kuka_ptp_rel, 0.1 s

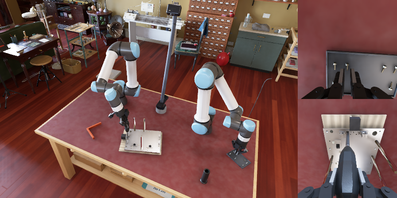R joints 15 5 107 109 70 -96, 481 -88 214, -11 32 -94, -94 -34 0, 32. L joints -83 -6 147 140 90 -114, 225 707 40, 0 0 -100, 50 86 0, 10. Camera 1371 488 1252, -72 -33 -61, -42 91 2

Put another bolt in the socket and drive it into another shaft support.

R: GRIP(22.3)
L: PTP_REL {A1 0.00, A2 0.30, A3 0.11, A4 0.42, A5 0.00, A6 0.50}
